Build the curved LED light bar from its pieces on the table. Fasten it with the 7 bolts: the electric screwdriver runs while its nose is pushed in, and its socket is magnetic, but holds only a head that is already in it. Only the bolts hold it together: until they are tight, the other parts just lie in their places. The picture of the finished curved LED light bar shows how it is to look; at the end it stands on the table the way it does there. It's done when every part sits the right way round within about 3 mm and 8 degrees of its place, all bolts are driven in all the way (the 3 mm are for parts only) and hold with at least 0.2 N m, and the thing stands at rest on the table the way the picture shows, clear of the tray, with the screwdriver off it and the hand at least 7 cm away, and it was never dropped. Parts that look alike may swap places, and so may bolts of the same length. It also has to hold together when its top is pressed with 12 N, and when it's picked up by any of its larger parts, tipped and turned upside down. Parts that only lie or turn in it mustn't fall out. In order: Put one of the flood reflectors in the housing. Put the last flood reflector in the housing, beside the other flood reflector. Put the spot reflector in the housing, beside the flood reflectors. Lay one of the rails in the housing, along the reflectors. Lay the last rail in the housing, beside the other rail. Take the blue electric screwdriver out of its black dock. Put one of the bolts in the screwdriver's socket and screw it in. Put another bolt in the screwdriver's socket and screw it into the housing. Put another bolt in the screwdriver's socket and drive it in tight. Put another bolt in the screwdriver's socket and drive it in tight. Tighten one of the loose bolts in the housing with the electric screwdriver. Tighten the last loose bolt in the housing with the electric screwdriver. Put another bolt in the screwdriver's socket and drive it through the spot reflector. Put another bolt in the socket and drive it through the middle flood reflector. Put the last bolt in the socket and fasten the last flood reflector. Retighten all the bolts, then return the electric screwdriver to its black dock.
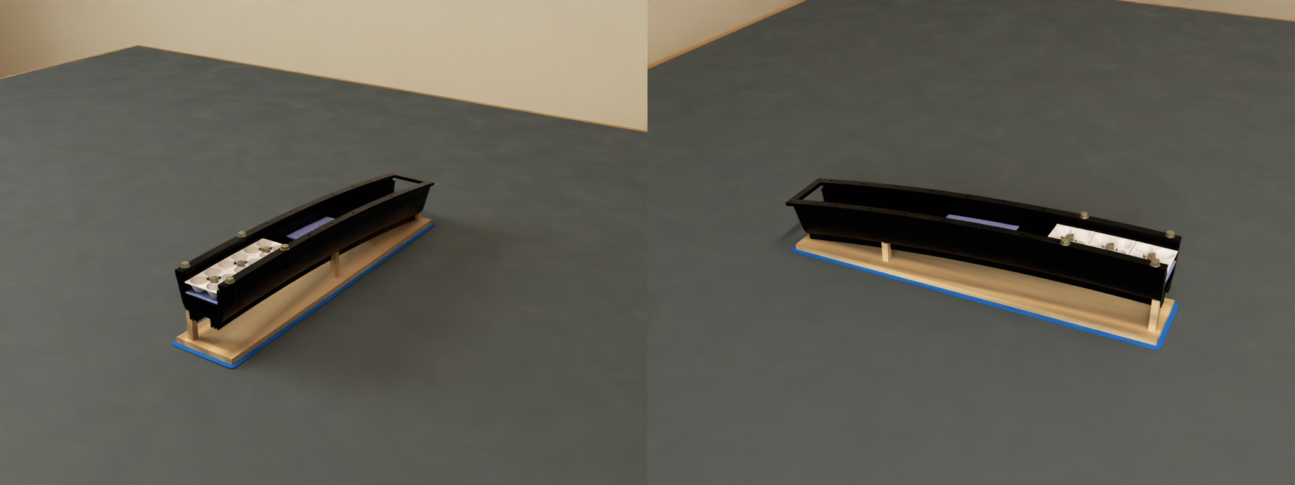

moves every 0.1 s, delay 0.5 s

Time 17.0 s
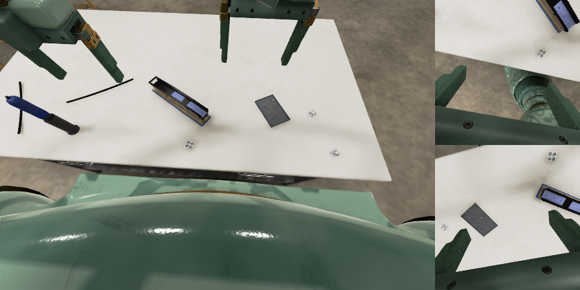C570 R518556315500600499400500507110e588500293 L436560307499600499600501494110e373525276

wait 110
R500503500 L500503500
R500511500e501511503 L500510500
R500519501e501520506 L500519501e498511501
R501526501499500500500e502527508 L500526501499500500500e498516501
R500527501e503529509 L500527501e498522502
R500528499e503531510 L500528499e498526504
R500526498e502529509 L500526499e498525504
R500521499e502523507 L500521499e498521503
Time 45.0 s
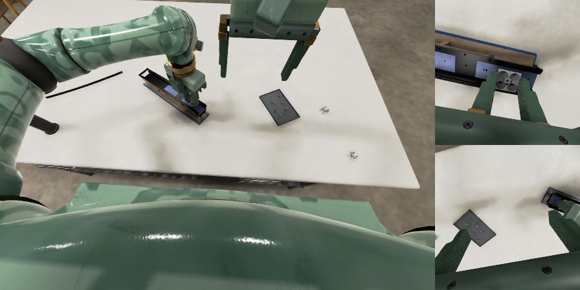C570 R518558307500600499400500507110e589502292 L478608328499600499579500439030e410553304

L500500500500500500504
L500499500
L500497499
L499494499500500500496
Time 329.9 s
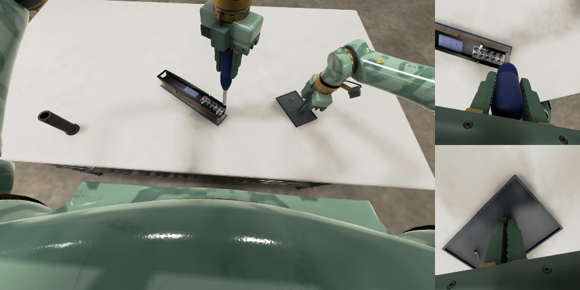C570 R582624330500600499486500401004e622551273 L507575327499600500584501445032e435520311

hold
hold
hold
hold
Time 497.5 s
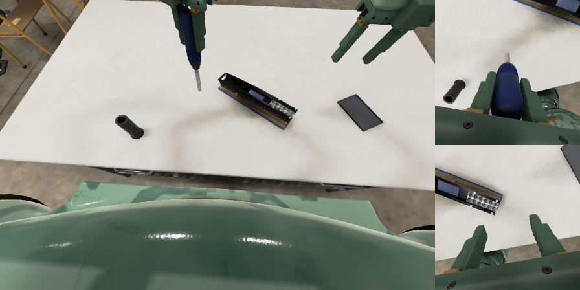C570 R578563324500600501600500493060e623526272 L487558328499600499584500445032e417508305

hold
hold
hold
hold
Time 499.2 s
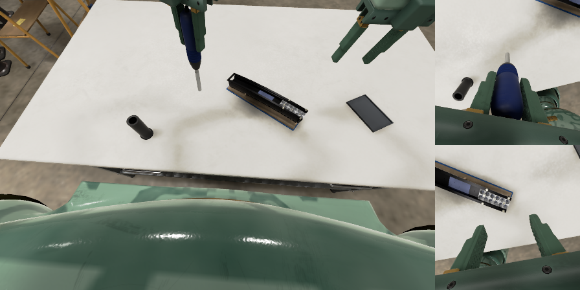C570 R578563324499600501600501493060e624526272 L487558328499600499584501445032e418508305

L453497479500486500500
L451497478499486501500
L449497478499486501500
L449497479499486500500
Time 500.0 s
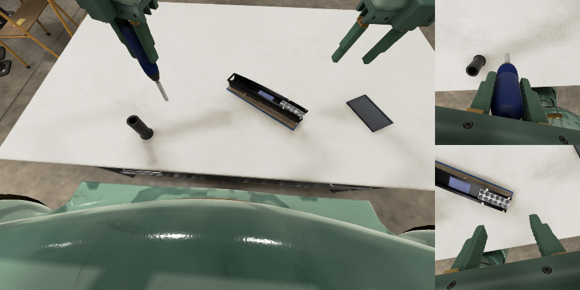C570 R578563324499600501600501493060e624526272 L457557316499600500596501471032e390507288

L483513493499495501500
L492509496
hold
hold
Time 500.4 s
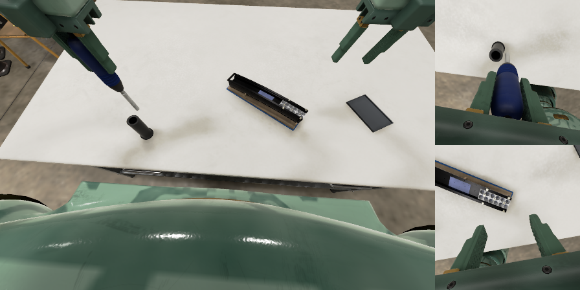C570 R578563324499600501600501493060e624526272 L439559309500600500599500490032e376513273

hold
hold
hold
hold
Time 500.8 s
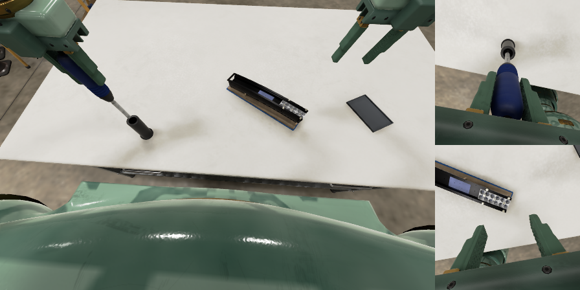C570 R578563324499600501600501493060e624526272 L434563307499600499600501494032e373516270

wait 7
L500499499
L501500499
L501501499
L501503499
L500505498
L500509498
L500513499
L501518499
L500522499
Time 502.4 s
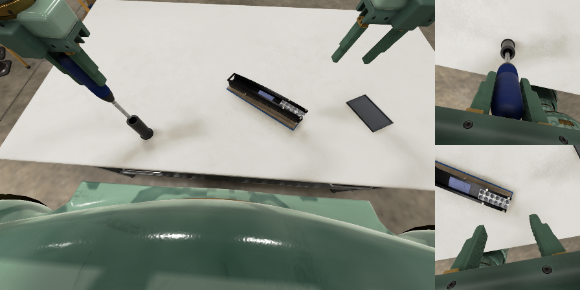C570 R578563324499600501600501493060e624526272 L435563307499600499600501494032e373516270

L500526498
L500528499
L500528499
L499524499
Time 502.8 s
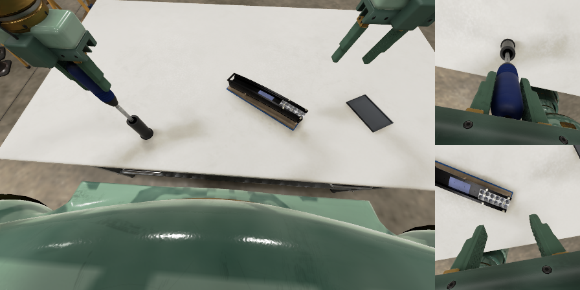C570 R578563324499600501600501493060e624526272 L435568307499600499600501494032e372519270

L499519499
L500513500
L501507500
hold
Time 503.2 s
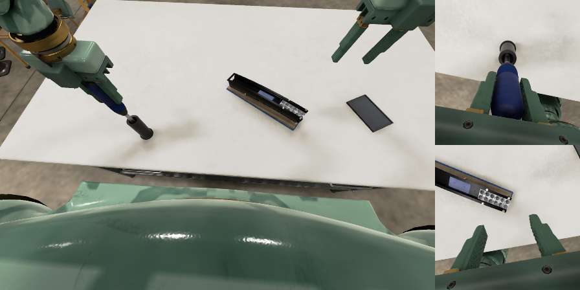C570 R578563324499600501600501493060e624526272 L435582307499600499600501494032e372524271

L500500499
L500499499
hold
hold
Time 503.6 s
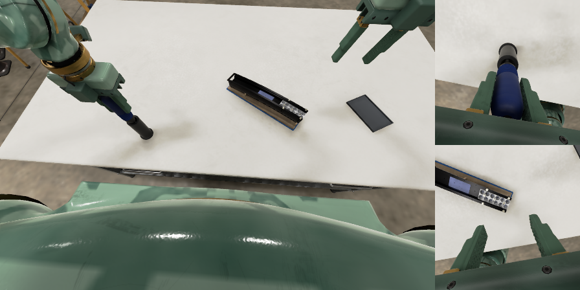C570 R578563324499600501600501493060e624526272 L435588307499600499600501494032e371527272

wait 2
L501500500
L501501500
L500502499
L500499499
hold
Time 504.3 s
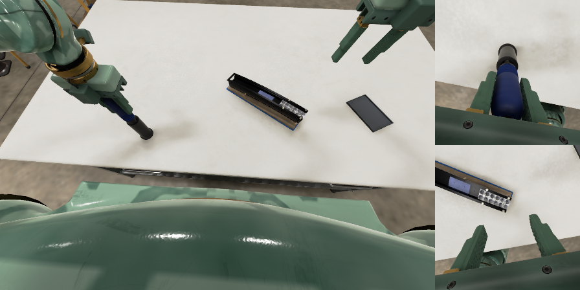C570 R578563324499600501600501493060e624526272 L435588307499600499600501494032e371527272

hold
hold
hold
hold
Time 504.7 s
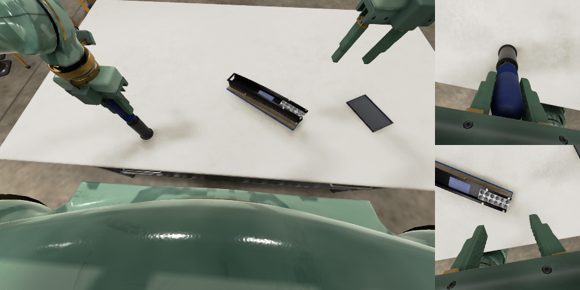C570 R578563324499600501600501493060e624526272 L435589307499600499600501494032e371527272

L500498499500500499528
L500499499
hold
hold
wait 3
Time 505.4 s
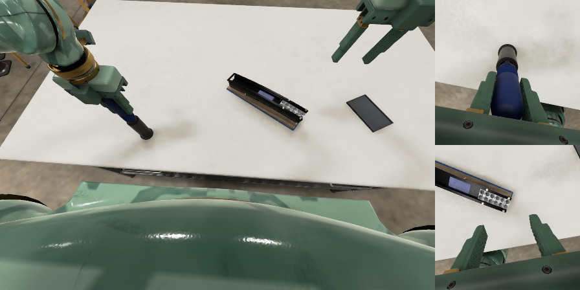C570 R578563324499600501600501493060e624526272 L435589307499600499600501494050e371527271

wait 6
L500496500
L500491500
L500482501
L500472500
L501463499
L501457498
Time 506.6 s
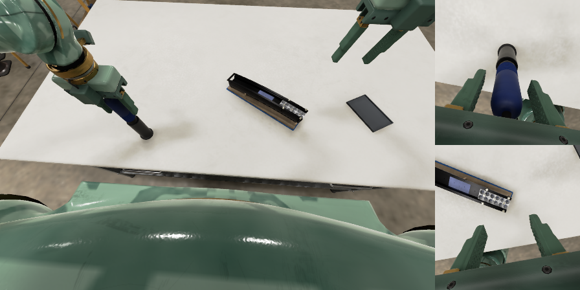C570 R578563324499600501600501493060e624526272 L435588307500600499600500494060e371527271

L501459498
L501464499
L501475500
L500489500
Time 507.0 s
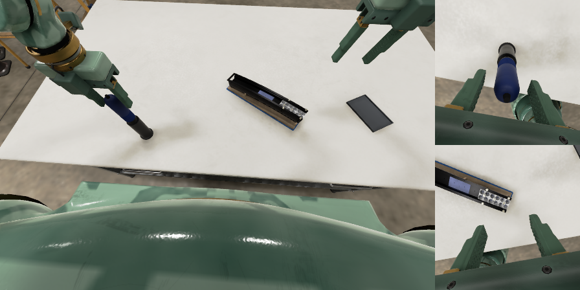C570 R578563324499600501600501493060e624526272 L435578307500600499600500494060e371523271

hold
hold
hold
hold
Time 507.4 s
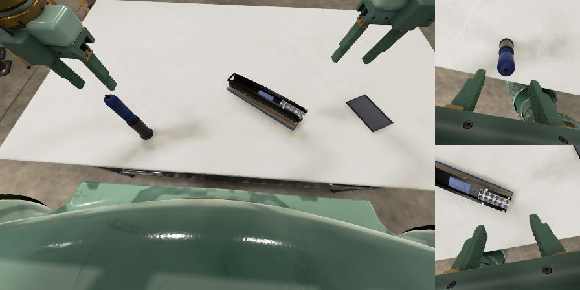C570 R578563324499600501600501493060e624526272 L435563307500600499600500494060e372517270

hold
hold
hold
hold
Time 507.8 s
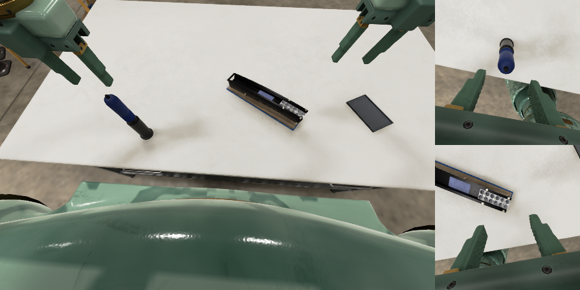C570 R578563324499600501600501493060e624526272 L435562307500600499600500494060e373516270

hold
hold
hold
hold
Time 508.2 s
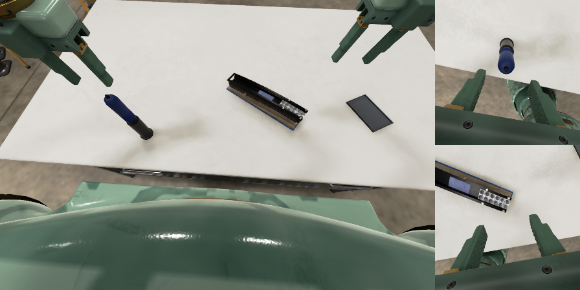C570 R578563324499600501600501493060e624526272 L435562307500600499600500494060e373516270

done
